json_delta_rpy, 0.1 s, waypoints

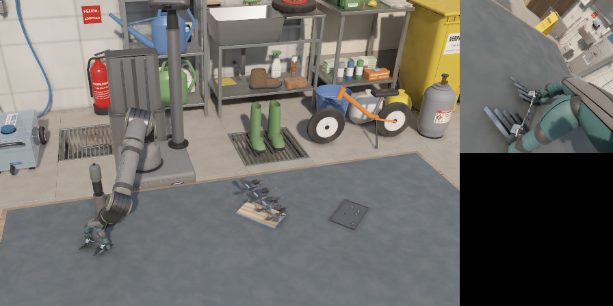R 479 -200 776, 0 0 -100, -73 -69 0, 79, tips 12 -6 105, 18 85 105, 4 86 105. Base. Camera 1741 -105 1843, -83 23 -52, 26 97 1

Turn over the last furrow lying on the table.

{"arm": {"position": {"x": -0.1, "y": -0.6, "z": -0.4}, "rotation": {"roll": -0.1, "pitch": 0.0, "yaw": -12.5}, "thumb": {"thumb_x": 0.6, "thumb_y": 0.4, "thumb_z": 0.1}, "index": {"index_x": -1.0, "index_y": -0.5, "index_z": -0.1}, "middle": {"middle_x": -0.1, "middle_y": -0.3, "middle_z": 0.2}}, "base": {"forward": 0.2, "left": -0.4, "turn_left": 0.0}}
